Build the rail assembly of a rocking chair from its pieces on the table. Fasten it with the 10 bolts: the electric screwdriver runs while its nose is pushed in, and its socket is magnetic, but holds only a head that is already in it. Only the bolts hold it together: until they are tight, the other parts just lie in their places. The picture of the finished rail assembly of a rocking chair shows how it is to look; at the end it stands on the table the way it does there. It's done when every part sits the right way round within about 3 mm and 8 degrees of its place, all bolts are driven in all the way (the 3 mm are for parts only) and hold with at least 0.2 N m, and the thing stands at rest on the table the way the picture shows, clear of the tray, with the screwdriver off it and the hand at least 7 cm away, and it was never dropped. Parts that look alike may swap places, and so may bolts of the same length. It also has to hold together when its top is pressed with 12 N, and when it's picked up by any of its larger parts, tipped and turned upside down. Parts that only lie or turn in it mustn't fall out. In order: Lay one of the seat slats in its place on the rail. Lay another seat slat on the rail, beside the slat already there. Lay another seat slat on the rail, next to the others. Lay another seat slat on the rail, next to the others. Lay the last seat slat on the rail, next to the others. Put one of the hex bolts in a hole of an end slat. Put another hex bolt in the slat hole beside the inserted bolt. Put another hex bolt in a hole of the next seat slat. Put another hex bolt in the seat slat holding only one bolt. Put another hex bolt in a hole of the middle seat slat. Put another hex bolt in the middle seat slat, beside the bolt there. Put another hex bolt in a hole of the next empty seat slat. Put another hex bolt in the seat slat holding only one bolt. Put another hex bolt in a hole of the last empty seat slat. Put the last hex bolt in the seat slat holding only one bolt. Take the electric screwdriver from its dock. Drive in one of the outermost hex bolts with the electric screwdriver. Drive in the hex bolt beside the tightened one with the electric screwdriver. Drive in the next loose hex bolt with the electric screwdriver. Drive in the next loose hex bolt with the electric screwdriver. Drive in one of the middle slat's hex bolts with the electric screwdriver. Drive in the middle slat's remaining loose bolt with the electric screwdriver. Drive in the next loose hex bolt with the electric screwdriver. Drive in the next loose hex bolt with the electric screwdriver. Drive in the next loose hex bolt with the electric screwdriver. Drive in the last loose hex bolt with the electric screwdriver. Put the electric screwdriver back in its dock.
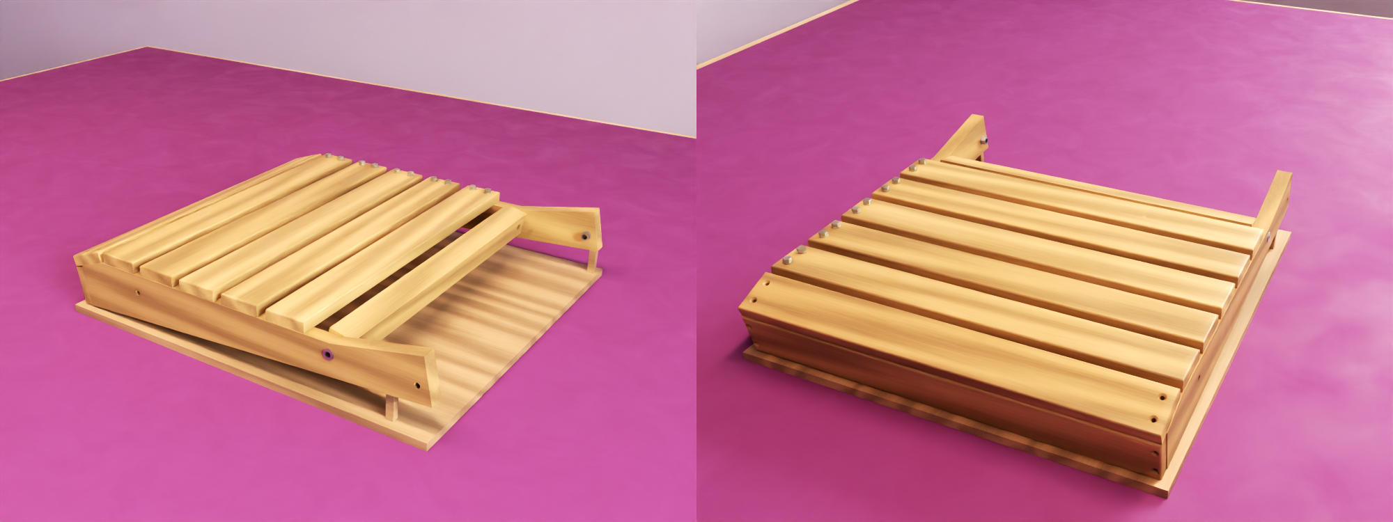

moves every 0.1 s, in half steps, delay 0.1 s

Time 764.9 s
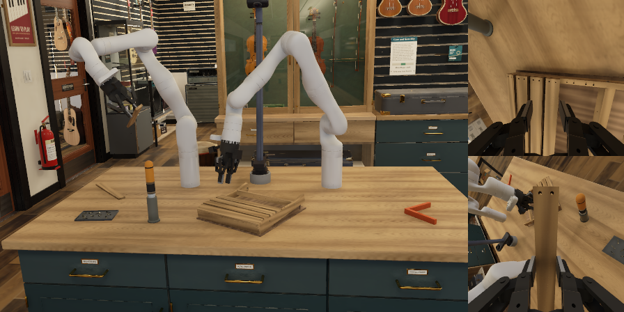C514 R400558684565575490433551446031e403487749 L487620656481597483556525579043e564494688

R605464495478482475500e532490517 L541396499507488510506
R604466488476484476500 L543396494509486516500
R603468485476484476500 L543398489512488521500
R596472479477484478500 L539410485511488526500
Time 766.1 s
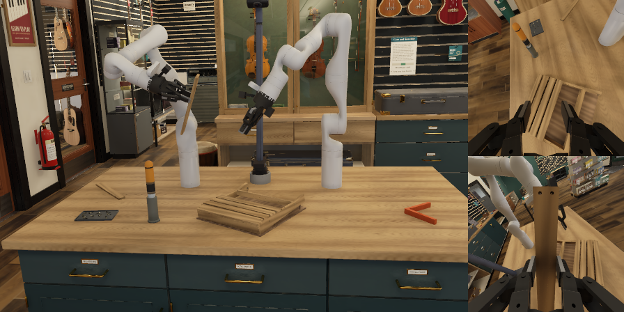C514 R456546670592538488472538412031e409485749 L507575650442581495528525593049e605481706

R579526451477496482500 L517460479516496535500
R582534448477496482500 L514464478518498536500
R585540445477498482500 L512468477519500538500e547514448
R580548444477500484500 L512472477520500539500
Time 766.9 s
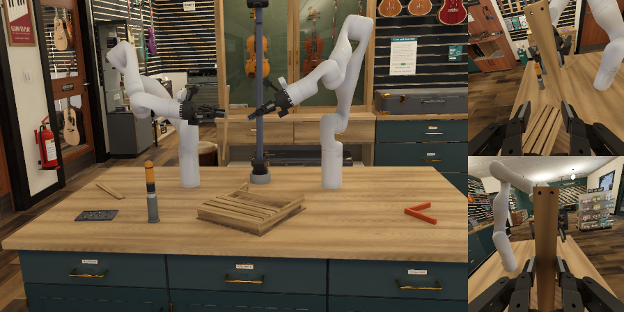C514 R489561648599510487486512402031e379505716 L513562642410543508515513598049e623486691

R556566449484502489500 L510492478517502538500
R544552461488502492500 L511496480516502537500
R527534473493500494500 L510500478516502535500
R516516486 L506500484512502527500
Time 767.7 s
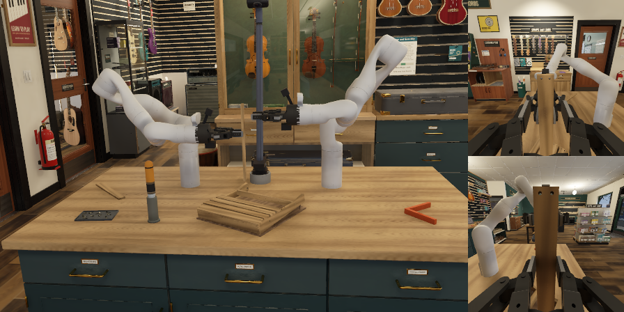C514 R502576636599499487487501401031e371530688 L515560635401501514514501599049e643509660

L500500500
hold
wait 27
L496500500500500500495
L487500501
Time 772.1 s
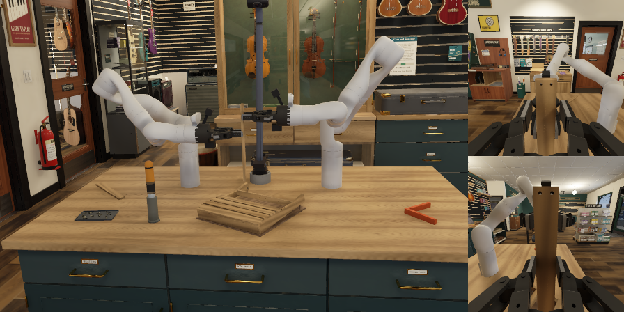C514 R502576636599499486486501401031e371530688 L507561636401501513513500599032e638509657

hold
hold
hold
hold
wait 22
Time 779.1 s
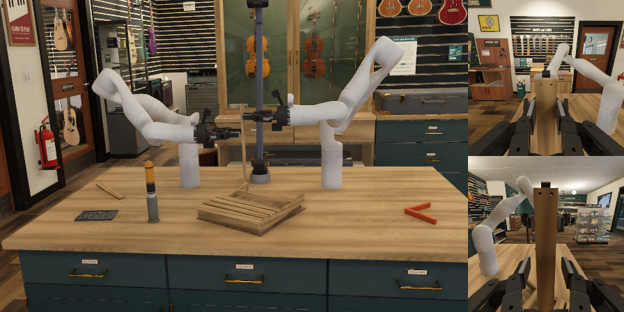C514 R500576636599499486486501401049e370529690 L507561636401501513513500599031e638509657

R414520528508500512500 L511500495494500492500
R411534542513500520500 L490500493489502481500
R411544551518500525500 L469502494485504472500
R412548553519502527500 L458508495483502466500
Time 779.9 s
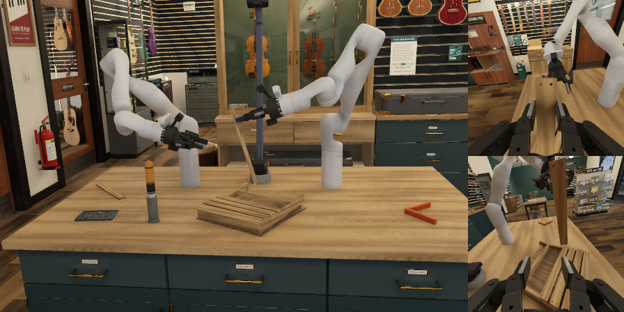C514 R464590653595529485480515403049e374508719 L500564635406532514518511598031e623495670

R412546557519504529500 L472544510482506464500
R414548558518504529500 L476548511483506466500
R413548554518506531500 L480550513484506465500
R410548553518506531500 L482554514484508465500
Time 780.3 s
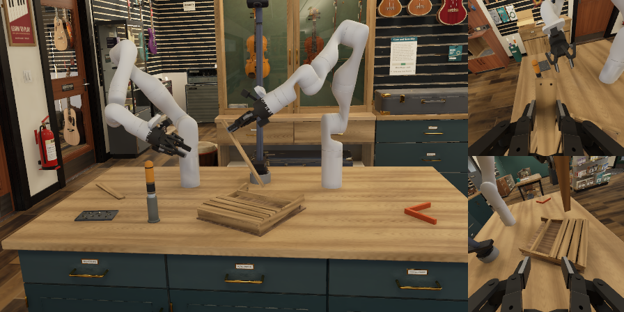C514 R444601667585551487471524407049e383498731 L493574637420559512528518594031e607490676

R408548550518508529500 L485554520484510465500
R411550551518508529500 L490556522484510463500
R412550553516510530500 L494556527484510465500
R413548554516510530500 L498558529486510464500
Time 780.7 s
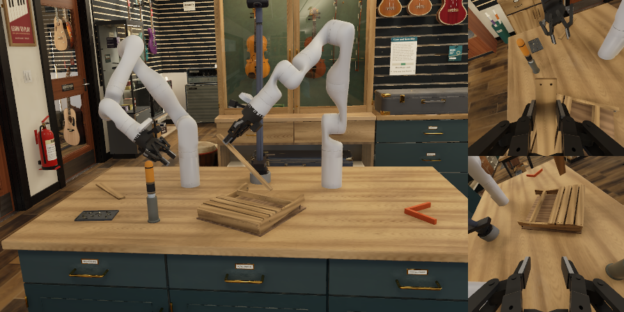C514 R427610677574567489461528412049e388495734 L491584640435575510538520590031e597490678

R411548555516510530500 L504562529488510464500
R410550553514510531500 L507566530488512464500
R412548553514512531500 L513576534488512464500
R411544551514512531500 L515582539490512463500
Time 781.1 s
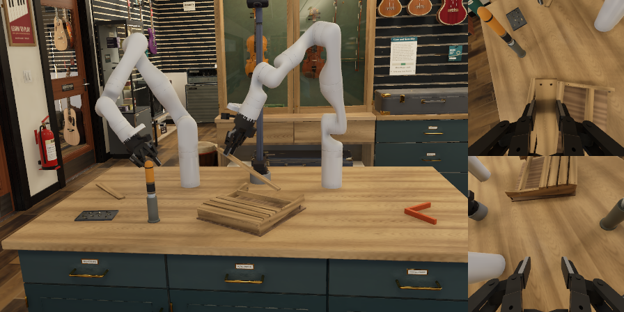C514 R408620688557581491449527418049e392492737 L491596646457590507549517585031e585490680

R408544550511512530500 L518590545491514465500
R408546550511514530500 L520592544491514465500
R412546553509514531500 L521594543494512468500
R414544552509514531500 L523588536496510471500
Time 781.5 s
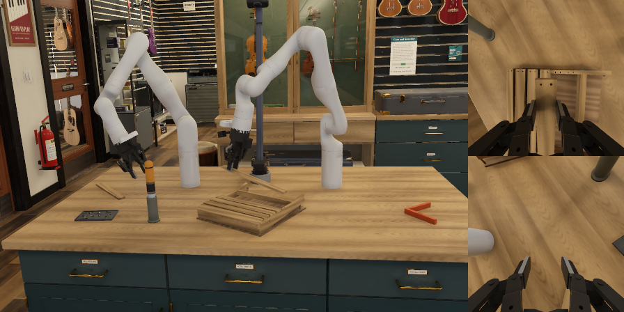C514 R389629699539592494436522426049e393492738 L494614654481598504561509579031e570494680

R410542553510514533500 L520574526496508477500
R407542551508514532500 L512556517496506486500
R410542549507514530500 L506538508
R418540548506514528500 L506532504
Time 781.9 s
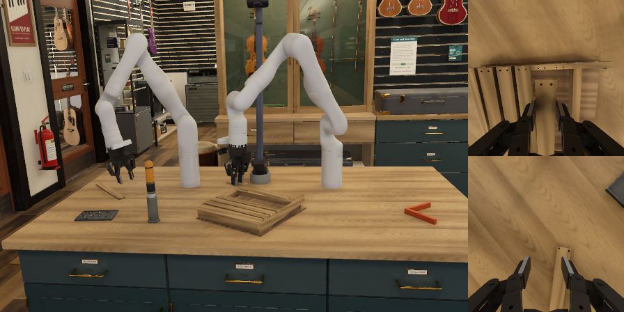C514 R370638710518598497425511435049e392492738 L498629660497600501566501575031e558500680

R439530534504510524500 L503518501
R460520522504506518500 L502508499
R479510512
hold
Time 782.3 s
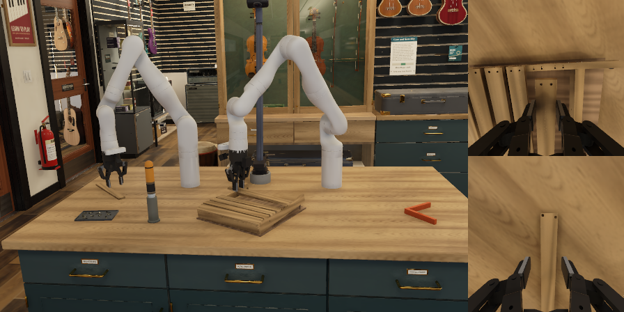C514 R356645718502600499419501441049e389494736 L498634660497600501566501575031e556502679

hold
hold
hold
hold
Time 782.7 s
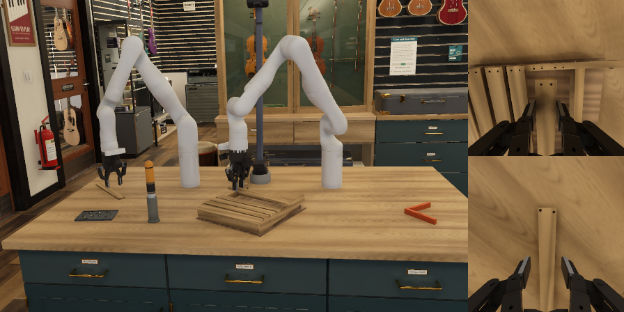C514 R356645719501600499419500441049e388494736 L499634660497600501566501575031e556502679

hold
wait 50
R500506500500500500494 L498502501
R498516501 L493506503
R500526500 L490510507
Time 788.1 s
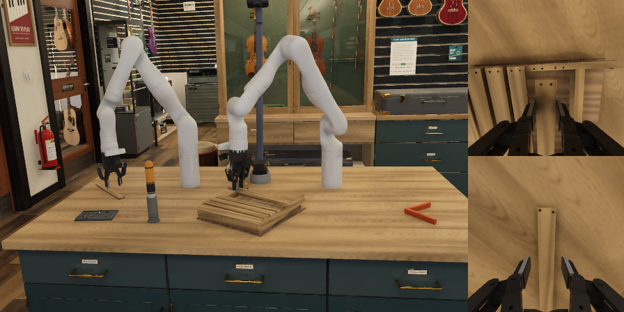C514 R355646719501600499419500441049e388494736 L498634660497600501566501575031e556502679

R499530498500500500505 L488512512
R499528498 L488512512
R498522501 L488512512
R499516503 L490510507
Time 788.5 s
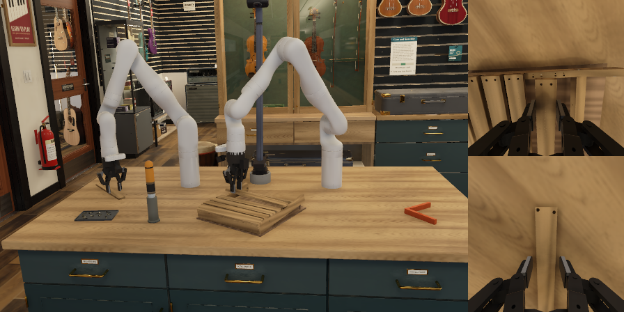C514 R355652719501600500419501441043e382498734 L495637663498600501566501575031e553504679

R498510501 L495510504
R500506500501500502479 L498512501
L502512499
R500500500500500500500 L501510502502502499500
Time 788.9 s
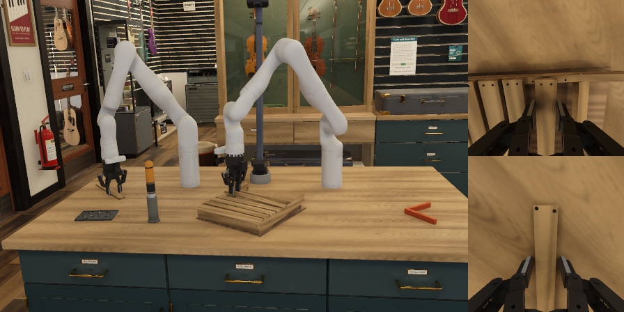C514 R355654719500600500419500441033e381499733 L495639663498600501566501575031e551505679

L501506502
L500506500
L499504498501500502500
hold
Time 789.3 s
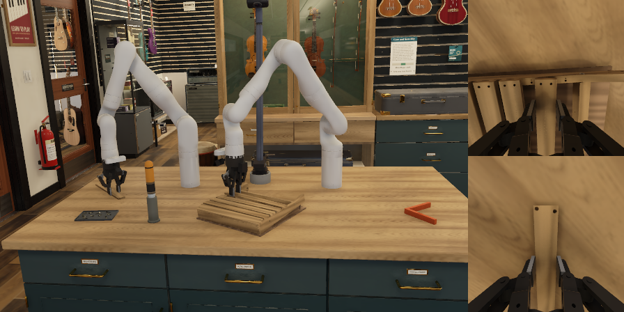C514 R355654719500600500419500441031e381499733 L495640663499600501566500575031e550506679

hold
hold
L500500500
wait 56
R500496500
R501484502 L501500502
R504464498500502500500 L501500502501500502514
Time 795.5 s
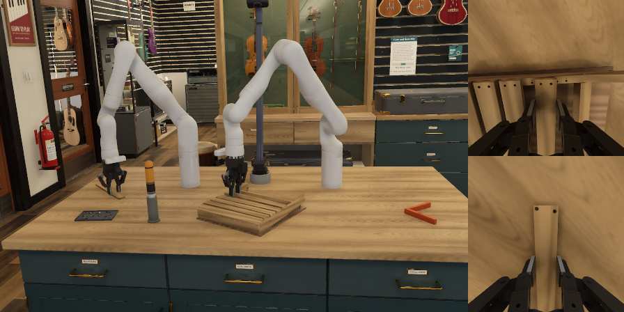C514 R355654719501600500419500441031e381499733 L495640663498600501566500575031e550505679

R509440491501508497500 L501500502501500502508
R517426484501516493500
R527432473500526489500
R536446464500532485500
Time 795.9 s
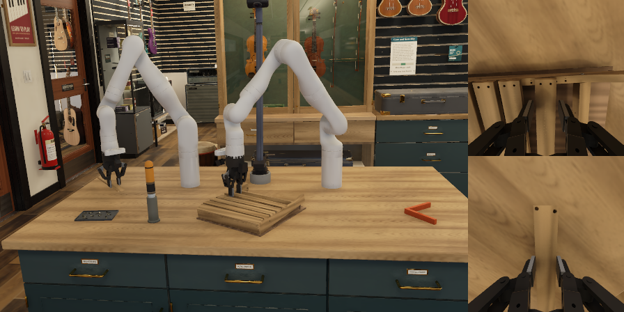C514 R357642718502600500416502446031e391493735 L495640663498600501567501575038e551505679

R540454458502534484500
R540458458502536484500
R540462458502536484500 L499500503496498502500
R539464461503536483500 L496498506494498505500
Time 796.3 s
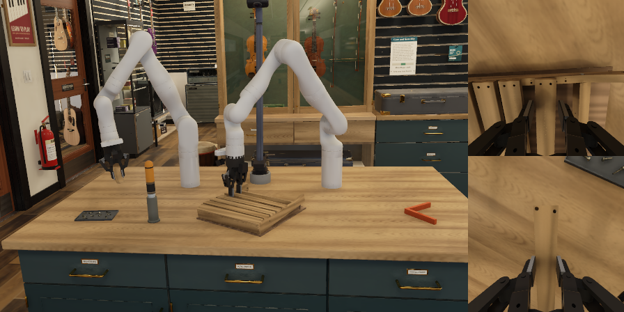C514 R366631709513599498405512471031e400489733 L495640663497600501566501575039e551505679

R539468465506536484500 L493498510487496510500
R540468467506534484500 L491496510482494514500
R542470466506534484500 L491496515481494517500
R541470464506534484500 L492494512481494515500
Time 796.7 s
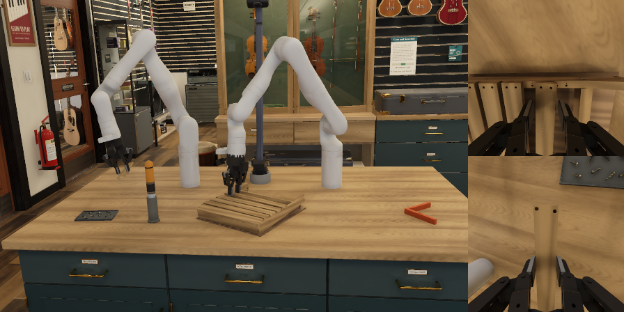C514 R374625703522597497403522494031e403488731 L494640665491599493564511576039e551502685

R542472466508534483500 L493494510485494511500
R544472467508534483500 L494494505493496508500
R544474467510534483500 L492498497495498504500
R543476468511534484500 L490500491
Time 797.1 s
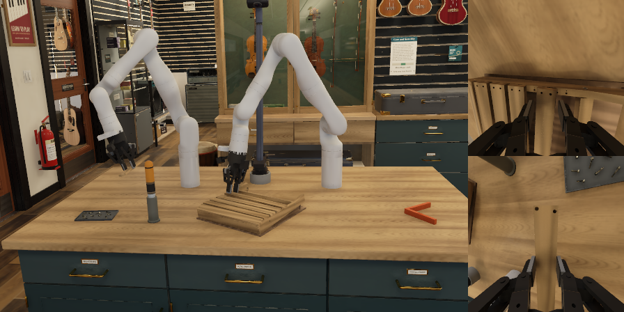C514 R384618695533594495409534523031e406487728 L492639667483597483559524577039e551498695

R543476470512534484500 L486500489
R543474470512532484500 L491500484
R543476470512532484500 L492500488
R542478472514532483500 L493500490
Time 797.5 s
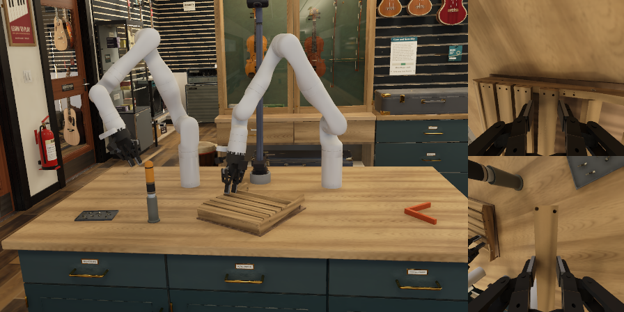C514 R393613689542591495420540545031e407487726 L490639665483597482559525577039e550499694

R543478474514532483500 L494502492
R543478474516530482500
R544480471516530482500
R544482471516530482500
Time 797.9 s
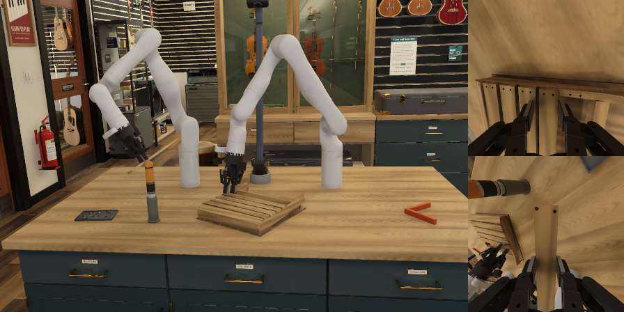C514 R402608684551586493438542566031e408487724 L489639663483597482559524577039e549500693

R543480474518530481500 L500498500
R543478474519528483500 L500494500
R546480475520528482500 L500488500
R548482476520528482500 L501480502
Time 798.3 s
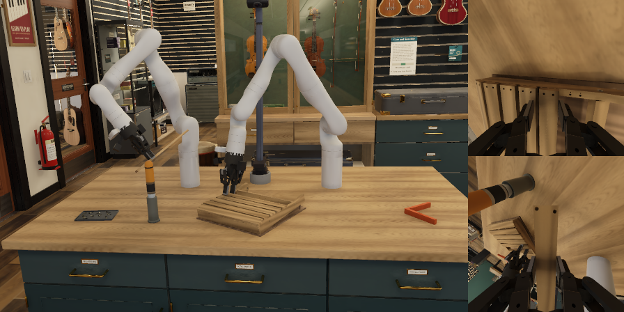C514 R413603677560579492462538584031e409488720 L489639663483597482559525577039e550499693

R547482479520526482500 L501474502e516488511
R547482477520526482500 L504464500502498499505
R547482479522526481500 L512440497503490501500
R548482481522526481500 L522422490504482505500
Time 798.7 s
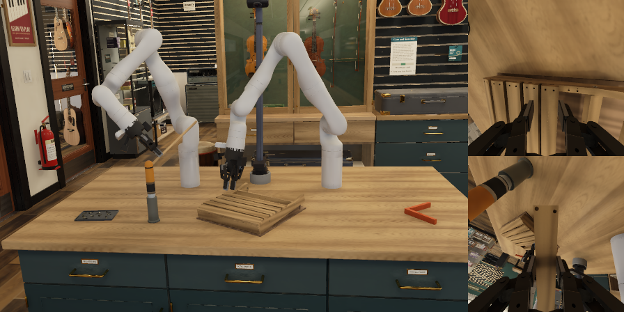C514 R422600673567573491481528594031e410488718 L490633663483597483559524577039e553497695

R547480483522524481500 L535422484506472508500
R549482482524524480500 L545432478509466509500
R549482482525524482500 L546438480511464510500
R551480482525522482500 L543442479512464512500
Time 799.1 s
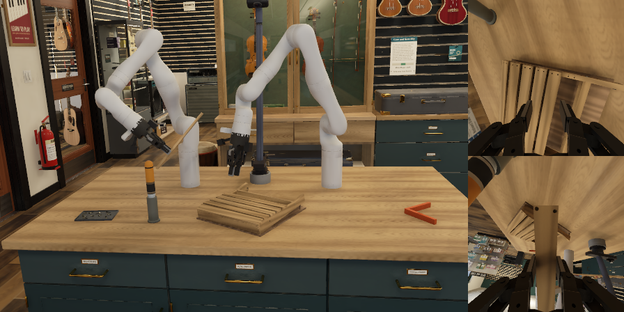C514 R434595668576564490504510599031e411489715 L498616660480597483539524589044e571488699

R549480482525522482500 L541448479512464512500
R547484483526520480500 L537454475513464514505
R547486483528520479500 L532460475514466516500
R549484482529520481500 L530464474514468516500
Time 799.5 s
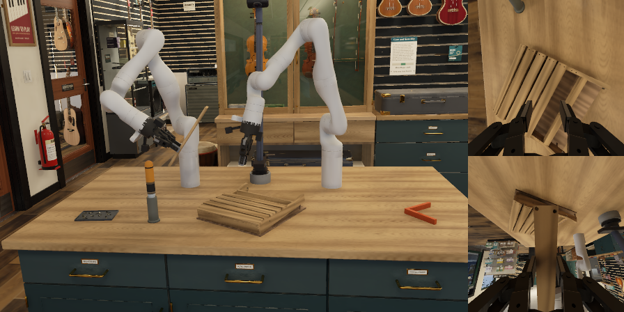C514 R443591665581557489518492598031e412489713 L505607656475596485515519597044e580485701

R551482482527518481500 L526466475514470518500
R549482482527518481500 L525468473515470519500
R549484487529518481500 L523472474516470521500
R550486489530516480500 L519472474518470520500
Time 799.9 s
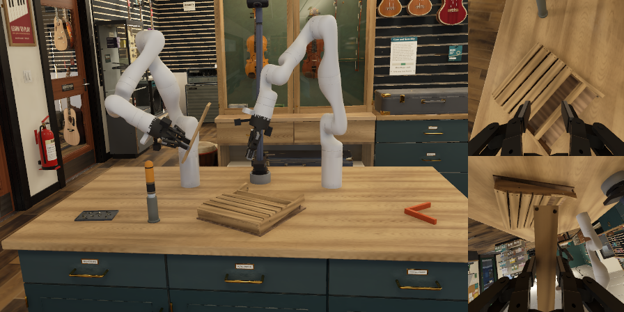C514 R455587660588547489530466589031e413490708 L512599650465593489488507599049e591482703

R550488489530514480500 L518474472520472520500
R550490489531514482500 L517474470521474521500
R551490491529514482500 L516476471521476523500
R551492492529514482500 L513476470521476523500
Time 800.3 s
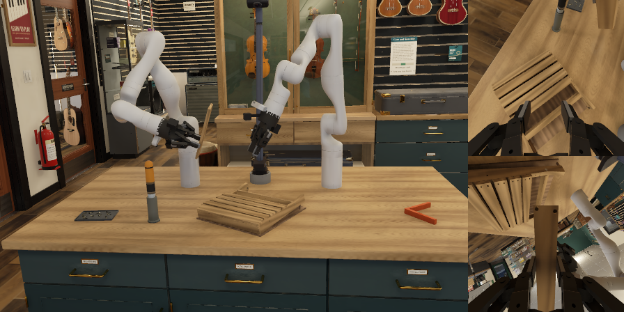C514 R465584657592537489532443575031e414492704 L515593645453588493468490594049e595482703

R551492492531512482500 L509480472521476523500
R551492492532510479500 L507482473524478524500
R551492492530510480500 L506482473524480524500e501506473
R550494493531510482500 L504480470524480524500
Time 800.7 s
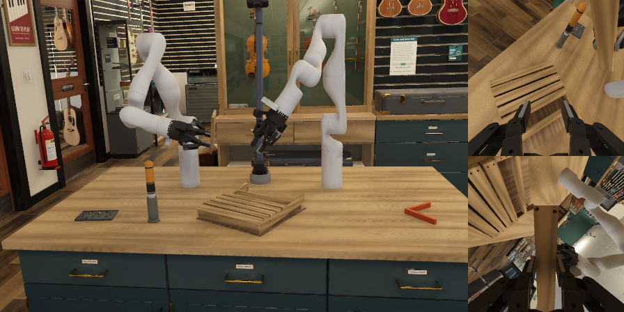C514 R475583655595528488529425560031e415493700 L517590640441581497457472586049e597482700

R550496493533508481500 L502482471525482526500
R552498494533506481500 L504486470527484525500
R555500495533506481500 L501488469527484525500
R555502495533506481500 L500488470528486525500
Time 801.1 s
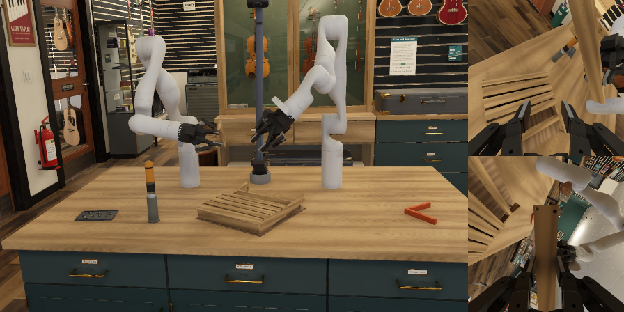C514 R486582653598518488521410538031e416497693 L518586634428569502453449572049e597484693

R554504498533506481500 L498490470529488526500
R554504498531504482500 L498490470529488526500
R549502498529504482500 L496494471529490526500
R543502498526502484500 L494494472529492526500
